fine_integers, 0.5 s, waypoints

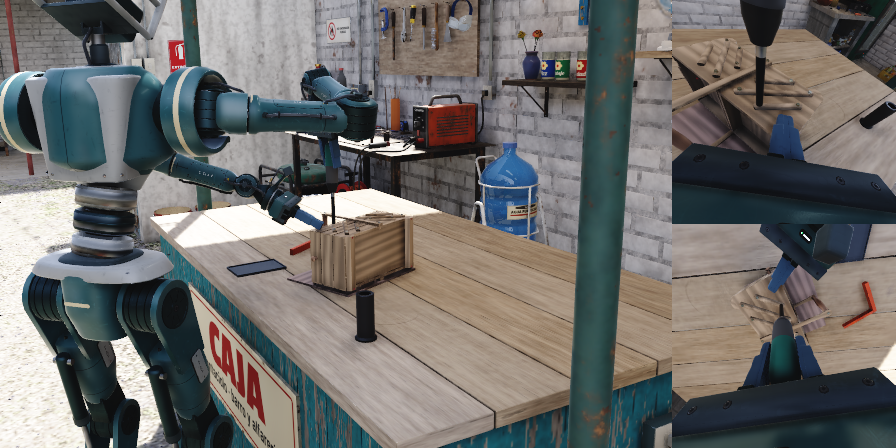R 466 -340 323, 13 -10 -99, 58 82 0, 32. L 421 -312 169, 12 -87 -47, -99 -13 -1, 0. Base. Camera -1197 -972 599, 91 34 -24, 35 -94 -3
46573,-33977,32329,9054,28418,-815,3200,42079,-31181,16852,16789,-14733,10158,0,0,0,0

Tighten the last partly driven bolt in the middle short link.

46577,-33979,31630,9074,28450,-807,0,42131,-31200,16756,16810,-14749,10135,0,18,15,1
